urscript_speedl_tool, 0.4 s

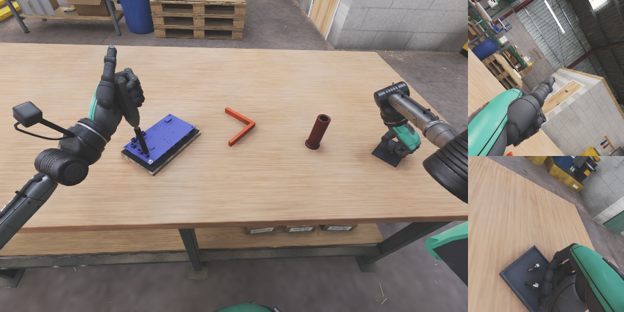R 540 519 471, 0 100 -1, 88 0 -48, 0, tips 18 40 105, 20 54 107, 6 45 63, -10 43 56, -22 42 51. L -159 244 402, 87 -15 47, 49 15 -86, 0, tips 67 -95 80, 22 -42 78, 5 -37 74, -11 -36 71, -29 -44 75. Base. Head -18 42. Camera 517, 3 76 65, 100 -4 0

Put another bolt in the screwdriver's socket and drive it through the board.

speedl(in_tool([0.000, 0.000, -0.043, 0.00, 0.00, 0.00]), a=5) # right
rq_move(255) # right
set_thumb([0.000, 0.000, 0.000]) # right
set_index([0.001, -0.002, -0.003]) # right
set_middle([0.000, 0.000, 0.000]) # right
set_ring([0.000, 0.000, 0.000]) # right
set_little([0.000, 0.000, 0.000]) # right
speedl(in_tool([0.000, 0.000, 0.000, 0.00, 0.00, 0.00]), a=5) # left
rq_move(254) # left
set_thumb([0.000, 0.000, 0.000]) # left
set_index([0.000, 0.000, 0.000]) # left
set_middle([0.000, 0.000, 0.000]) # left
set_ring([0.000, 0.000, 0.000]) # left
set_little([0.000, 0.000, 0.000]) # left
set_base([0.000, 0.000, 0.000])
set_head([0.00, 0.00])
